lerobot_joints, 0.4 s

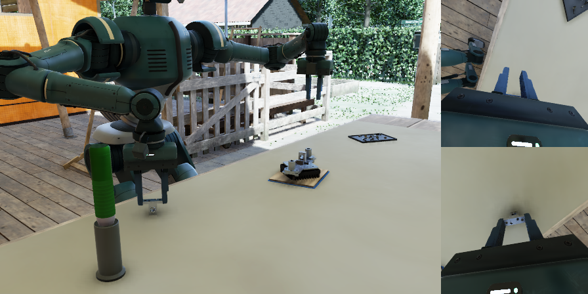R joints 72 67 -87 108 -101 80 78, 416 -327 37, 0 0 -100, -60 -80 1, 41. L joints 54 72 -39 109 -95 108 134, 398 390 182, 0 0 -100, 98 22 0, 24. Torso joints 330. Base. Camera 1084 -836 379, -65 71 -26, 74 67 -1
{"right_j1.pos": 72.4, "right_j2.pos": 66.9, "right_j3.pos": -87.1, "right_j4.pos": 107.5, "right_j5.pos": -100.8, "right_j6.pos": 79.7, "right_j7.pos": 78.5, "right_grip.pos": 38, "left_j1.pos": 54.0, "left_j2.pos": 72.4, "left_j3.pos": -39.0, "left_j4.pos": 108.9, "left_j5.pos": -94.6, "left_j6.pos": 108.3, "left_j7.pos": 133.6, "left_grip.pos": 22, "t1.pos": 330.1, "forward.pos": 0.0, "left.pos": 0.0, "turn_left.pos": 0.0}

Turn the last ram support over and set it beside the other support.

{"right_j1.pos": 74.4, "right_j2.pos": 68.1, "right_j3.pos": -85.1, "right_j4.pos": 109.1, "right_j5.pos": -98.0, "right_j6.pos": 82.2, "right_j7.pos": 78.2, "right_grip.pos": 29, "left_j1.pos": 52.3, "left_j2.pos": 71.7, "left_j3.pos": -36.4, "left_j4.pos": 107.0, "left_j5.pos": -86.3, "left_j6.pos": 104.2, "left_j7.pos": 136.2, "left_grip.pos": 26, "t1.pos": 330.1, "forward.pos": 0.1, "left.pos": 0.1, "turn_left.pos": 0.0}
